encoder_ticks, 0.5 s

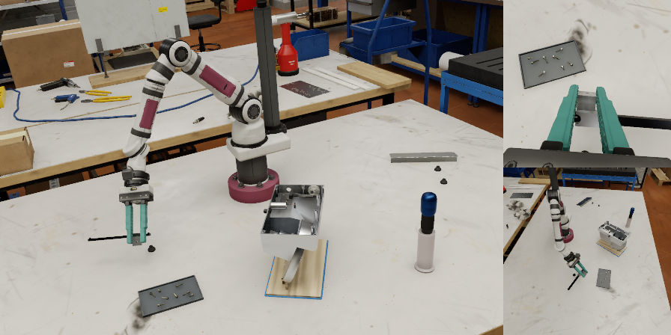R joints 75 37 113 -81 -38 -119, 248 -419 105, 63 -26 -73, -43 -90 -5, 24. Camera 1382 -471 818, -85 29 -45, 37 92 -10
2903,2470,3335,1130,1615,692,24

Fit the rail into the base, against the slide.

2767,2415,3302,1001,1561,827,0
